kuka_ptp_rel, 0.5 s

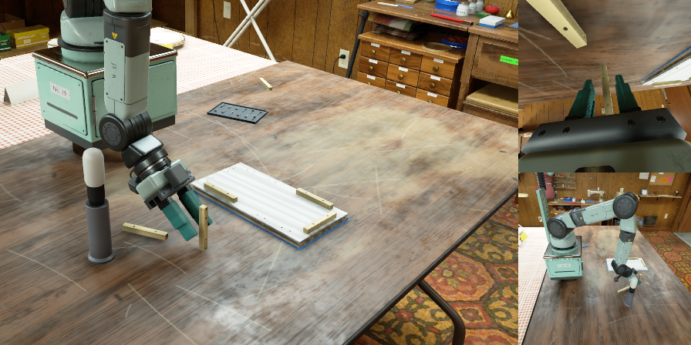R joints 24 60 -3 124 -37 -50 -1, 461 -161 44, 69 13 -71, -19 98 0, 36. Camera 1155 -823 655, -57 68 -46, 75 66 5

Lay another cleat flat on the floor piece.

PTP_REL {A1 -0.10, A2 -0.01, A3 0.00, A4 0.15, A5 0.16, A6 -0.12, A7 -0.10}
GRIP(0.4)
